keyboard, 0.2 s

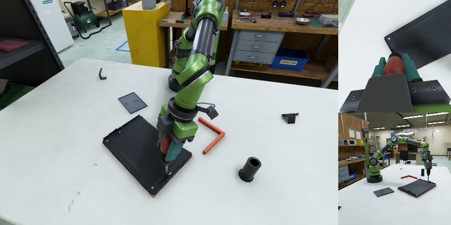R -16 381 255, -29 95 -13, -47 -2 88, 41. Camera 542, -2 69 73, 100 2 0

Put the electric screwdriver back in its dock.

> d8 f1 w2 k1 j4 x10
